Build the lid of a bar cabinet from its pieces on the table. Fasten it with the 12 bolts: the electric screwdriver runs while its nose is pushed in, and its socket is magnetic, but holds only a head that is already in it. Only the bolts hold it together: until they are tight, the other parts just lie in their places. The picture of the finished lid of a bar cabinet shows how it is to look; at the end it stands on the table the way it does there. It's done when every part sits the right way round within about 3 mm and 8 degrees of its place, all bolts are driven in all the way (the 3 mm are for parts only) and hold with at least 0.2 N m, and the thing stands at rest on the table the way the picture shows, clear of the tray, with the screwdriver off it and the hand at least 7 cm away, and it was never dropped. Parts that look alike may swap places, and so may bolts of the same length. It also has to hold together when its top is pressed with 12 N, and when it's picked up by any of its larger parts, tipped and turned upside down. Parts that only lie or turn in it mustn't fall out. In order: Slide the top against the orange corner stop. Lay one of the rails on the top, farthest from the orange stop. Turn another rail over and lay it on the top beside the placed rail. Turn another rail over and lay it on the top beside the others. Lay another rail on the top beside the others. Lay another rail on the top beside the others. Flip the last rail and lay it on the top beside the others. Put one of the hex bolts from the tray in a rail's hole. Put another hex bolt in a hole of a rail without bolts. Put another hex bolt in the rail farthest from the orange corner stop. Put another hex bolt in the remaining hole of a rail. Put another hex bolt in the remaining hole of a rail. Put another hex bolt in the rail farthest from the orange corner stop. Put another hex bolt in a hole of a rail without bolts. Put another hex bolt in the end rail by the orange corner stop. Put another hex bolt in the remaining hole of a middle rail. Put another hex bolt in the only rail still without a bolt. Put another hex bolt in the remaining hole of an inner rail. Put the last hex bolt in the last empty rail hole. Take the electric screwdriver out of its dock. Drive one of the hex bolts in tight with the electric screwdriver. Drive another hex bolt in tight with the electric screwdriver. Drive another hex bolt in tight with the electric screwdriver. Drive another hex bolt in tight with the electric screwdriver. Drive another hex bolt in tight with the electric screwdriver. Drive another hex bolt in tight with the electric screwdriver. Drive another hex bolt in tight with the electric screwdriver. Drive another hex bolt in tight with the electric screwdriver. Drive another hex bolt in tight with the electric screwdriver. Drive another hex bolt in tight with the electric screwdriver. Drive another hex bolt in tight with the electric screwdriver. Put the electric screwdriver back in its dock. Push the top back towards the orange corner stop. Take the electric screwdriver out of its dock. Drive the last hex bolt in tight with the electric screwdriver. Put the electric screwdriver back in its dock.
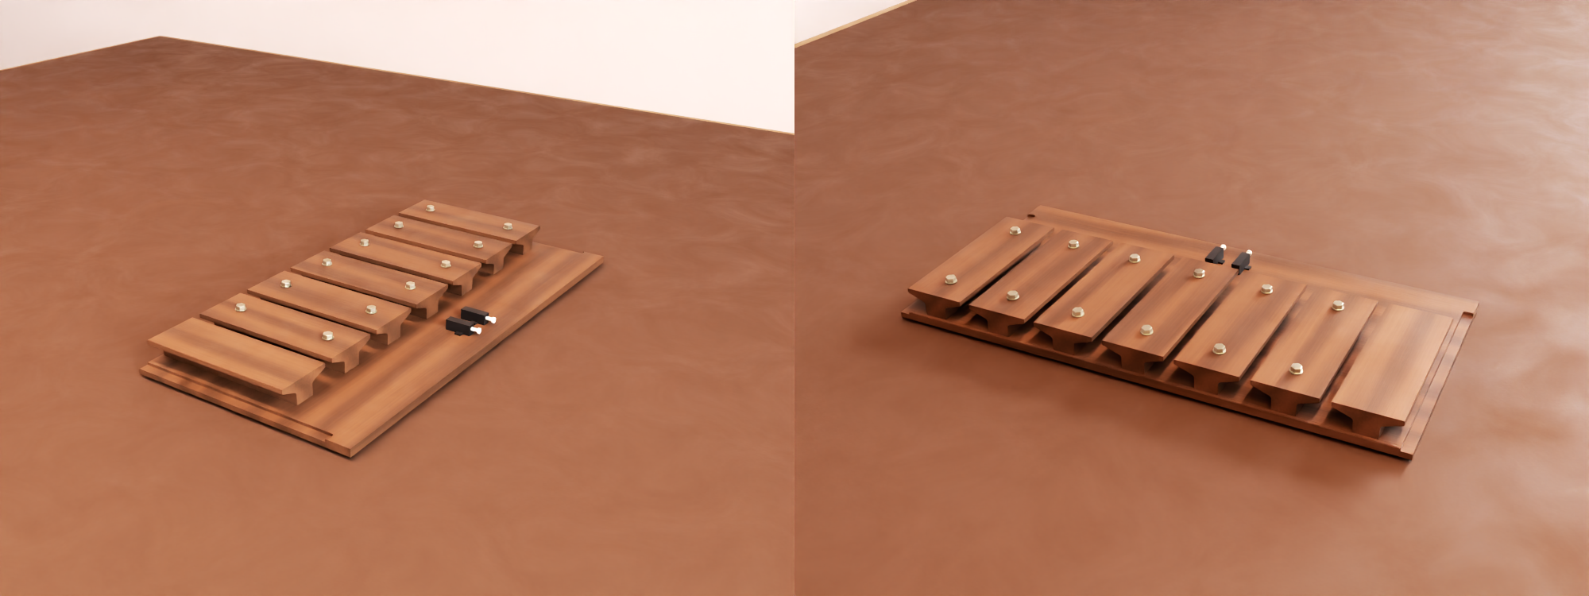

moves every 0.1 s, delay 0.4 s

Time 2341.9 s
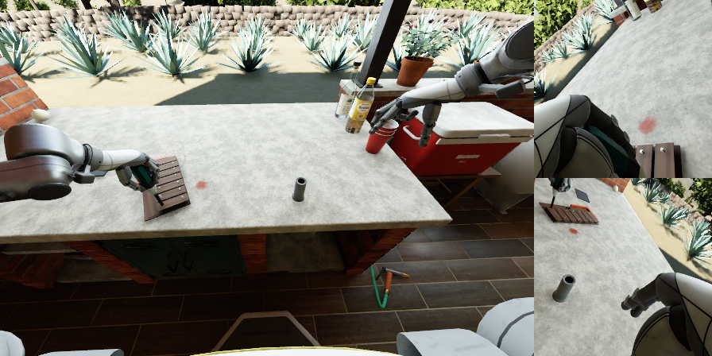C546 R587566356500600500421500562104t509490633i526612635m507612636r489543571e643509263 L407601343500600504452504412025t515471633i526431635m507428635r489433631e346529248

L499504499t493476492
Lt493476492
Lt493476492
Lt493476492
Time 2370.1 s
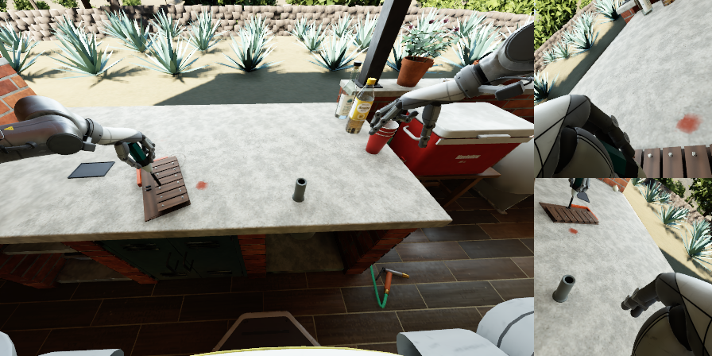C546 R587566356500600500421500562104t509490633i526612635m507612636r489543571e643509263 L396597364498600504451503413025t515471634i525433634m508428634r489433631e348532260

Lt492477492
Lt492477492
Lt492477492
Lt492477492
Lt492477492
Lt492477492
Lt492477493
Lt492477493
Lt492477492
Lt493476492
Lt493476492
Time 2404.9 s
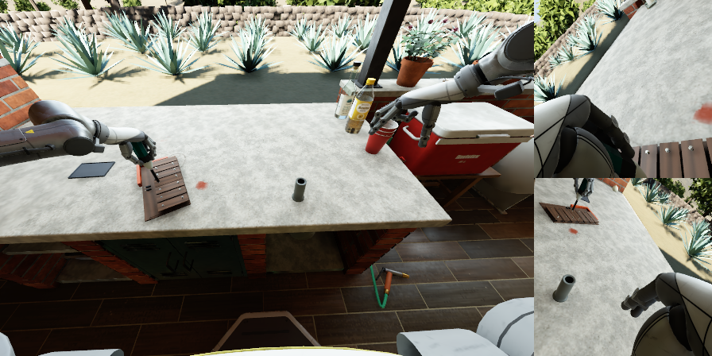C546 R587566356500600500421500562104t509490633i526612635m507612636r489543571e642509264 L391600372494599509451505413023t515469633i525433634m506427636r488436631e349534266

Lt502474492
Lt502474492
Lt502474492
Lt502474492
Lt502474491
L498511498t502474491
Lt502474492
Lt502474492
Lt502474492i498513496
Lt502474492
Lt502474492
Lt502474492
Lt502474492
Lt502474491
Lt502474491
Lt502474492
Lt502474492
Lt502474492
Lt502474491
Lt502474491
Lt502474491
Lt502474492
Lt502474492
Lt502474492
Lt502474491
Lt502474491
Lt502474491
Lt502474492
Lt502474492
Lt502474491
Lt502474491
Lt502474491
Lt502474492
Lt502474492
Lt502474491
Lt502474491
Lt502474491
Lt502474492
Lt502474492
Lt502474491
Lt502474491
Lt502474491
Lt502474492
Lt502474492
Lt502474491
Lt502474491
Lt502474491
Lt502474492
Lt502474492
Lt502474491
Lt502474491
Lt502474491
Lt502474492
Lt502474492
Lt502474491
Lt502474491
Lt502474491
Lt502474492
Lt502474492
Lt502474491
Lt502474491
Lt502474491
Lt502474492
Lt502474492
Lt502474491
Lt502474491
Lt502474491
Lt502474492
Lt502474492
Lt502474491
Lt502474491
Lt502474491
Lt502474492
Lt502474492
Lt502474491
Lt502474491
Lt502474491
Lt502474492
Lt502474492
Lt502474491
Lt502474491
Lt502474491
Lt502474492
Lt502474492
Lt502474491
Lt502474491
Lt502474491
Lt502474492
Lt502474492
Lt502474491
Lt502474491
Lt502474491
Lt502474492
Lt502474492
Lt502474491
Lt502474491
Lt502474491
Lt502474492
Lt502474492
Lt502474491
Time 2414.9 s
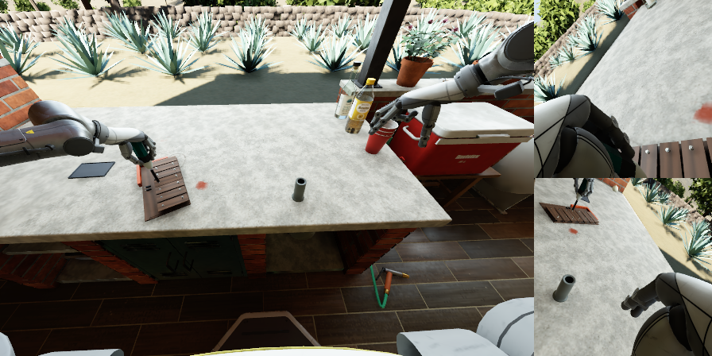C546 R587566356500600500421500562104t509490633i526612635m507612636r489543571e642509264 L391600372494599509451505413023t515469633i525433635m506426636r488436631e348534266

Lt502474491
Lt502474491
Lt502474492
Lt502474492
Lt502474491
Lt502474491
Lt502474491
Lt502474492
Lt502474492
Lt502474491
Lt502474491
Lt502474491
Lt502474492
Lt502474492
Lt502474491
Lt502474491
Lt502474491
Lt502474492
Lt502474492
Lt502474491
Lt502474491
L499509498t502474491
L499508498t502474492
L499506498t502474492
L499504498t502474491
L499502498t502474491
L499501498t502474491
L500500498t502474491
L500499499t502474491
L499499499t503474491r500502499
L499499499t503473491
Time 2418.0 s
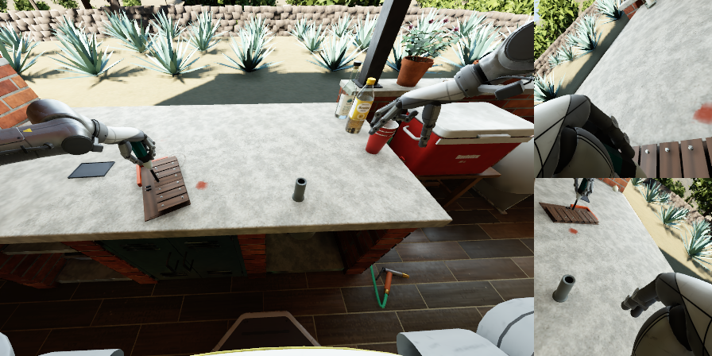C546 R587566356500600500421500562104t509490633i526612635m507612636r489543571e643509263 L391600371494599509451505413023t515469633i525433635m506426636r488436631e349534265

L500499499t503474491
L500498499t503473491
Lt503474491
L500497499t503474491
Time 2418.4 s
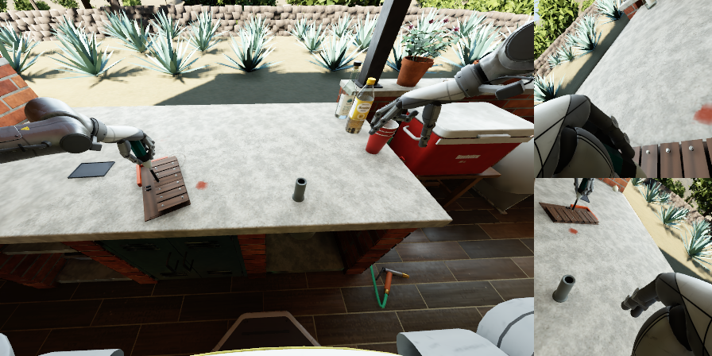C546 R587566356500600500421500562104t509490633i526612635m507612636r489543571e643509263 L391599371494599509451505413024t515469633i525433635m506426636r488436631e349534265

Lt503474491
Lt503473491
Lt503473491
Lt503473491
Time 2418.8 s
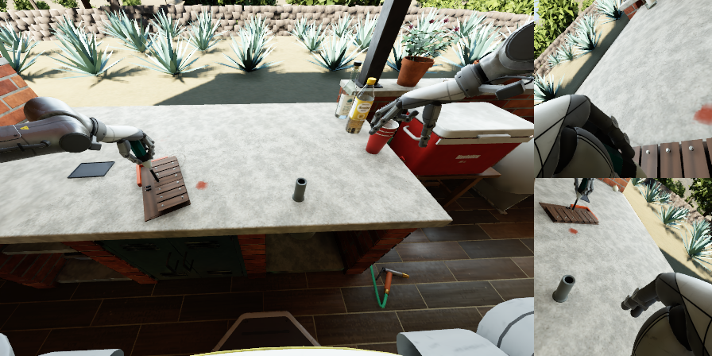C546 R587566356500600500421500562104t509490633i526612635m507612636r489543571e643509263 L391599371494599508451505413024t515469633i525433635m506426636r488436631e349533265

Lt503474491
Lt503474491
Lt503473490
Lt503473490
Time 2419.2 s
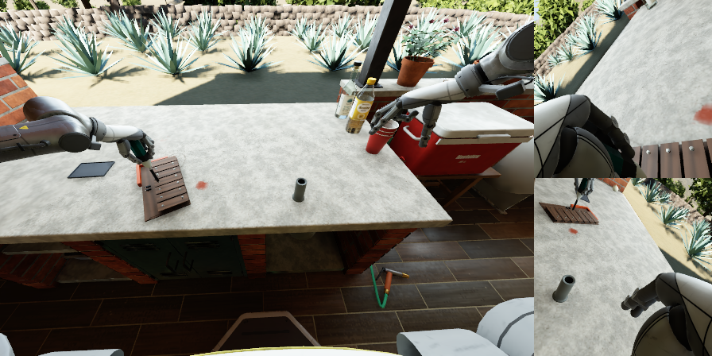C546 R587566356500600500421500562104t509490633i526612635m507612636r489543571e643509263 L391599371494599509451505413024t515469634i525433635m506426636r488436631e349533265

Lt503473491
Lt503474491
Lt503473490
L500497499t503473490
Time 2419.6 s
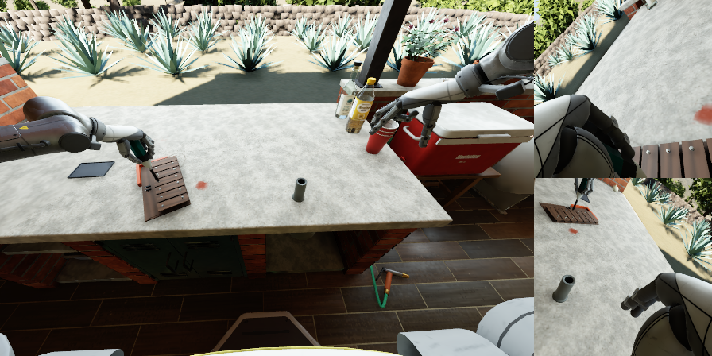C546 R587566356500600500421500562104t509490633i526612635m507612636r489543571e643509263 L391599371494599509451505413024t515469634i525433635m506426636r488436631e349533265

L501496499t503473490
L501496499t503473490
Lt503473490
L500497499t503474491
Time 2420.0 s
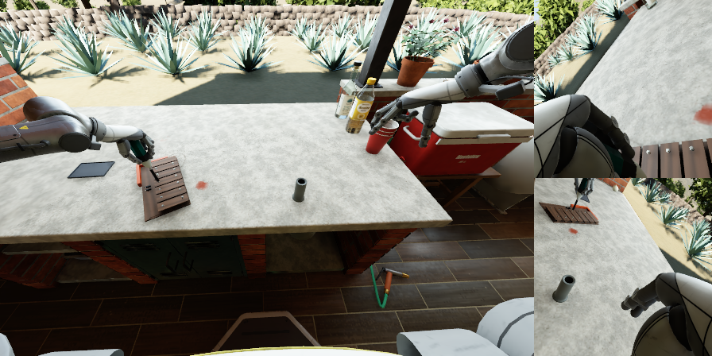C546 R587566356500600500421500562104t509490633i526612635m507612636r489543571e643509263 L391599371494599509451505413024t515469634i525433635m506426636r488436631e349533265

Lt503474491
Lt503473490
Lt503473490
Lt503473490r501502500
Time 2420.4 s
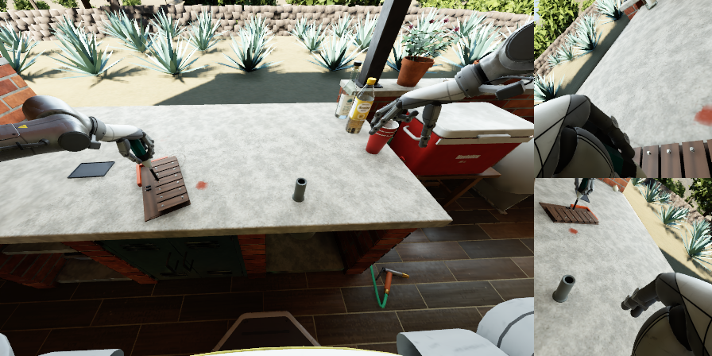C546 R587566356500600500421500562104t509490633i526612635m507612636r489543571e643509263 L391598371494599509451505413024t515469634i525433635m506426636r488436631e349533265

Lt503473491
Lt503474491
Lt503474491r500503499
Lt503473490
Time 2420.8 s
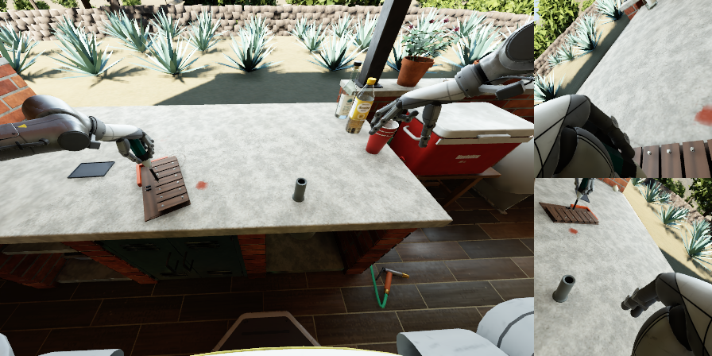C546 R587566356500600500421500562104t509490633i526612635m507612636r489543571e643509263 L391598371494599509451505413023t515469634i525433635m506426636r488436631e349533265

Lt503473490
Lt503473490
Lt503473490
Lt503473490
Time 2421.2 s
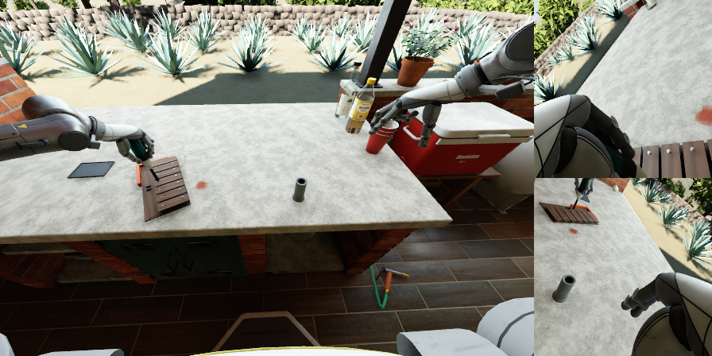C546 R587566356500600500421500562104t509490633i526612635m507612636r489543571e643509263 L391598371494599509451505413024t515469634i525433635m506426636r489436631e349533265

Lt503473490
Lt503473490
Lt503473490
Lt503473490
Lt503473490
Lt503473490
Lt503473490
Lt503473490
Lt503473490
Lt503473490
Lt503473490
Lt503473490
Lt503473490
Lt503473490
Lt503473490
Lt503473490
Lt503473490
Lt503473490
Lt503473490
Lt503473490
Lt503473490
Lt503473490
Lt503473490
Lt503473490
Lt503473490
Lt503473490
Lt503473490
Lt503473490
Lt503473490
Lt503473490
Lt503473490
Lt503473490
Lt503473490
Lt503473490
L501497499501500501500t503473490
L501495500t503473490r500503499
L500495501502500502500t503473490
L500496502504500503500t503473490
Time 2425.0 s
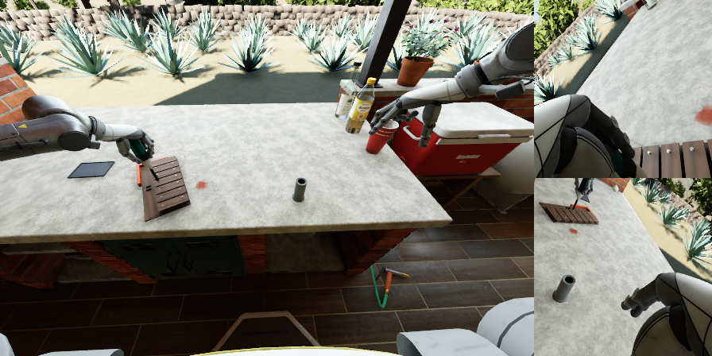C546 R587566356500600500421500562104t509490633i526612635m507612636r489543571e643509263 L391598371494599509451505413024t515469634i525433635m506426636r488436631e349533265

L500498502504500502500t503473490
L501498501502500501500t503473490
Lt503473490
Lt503473490
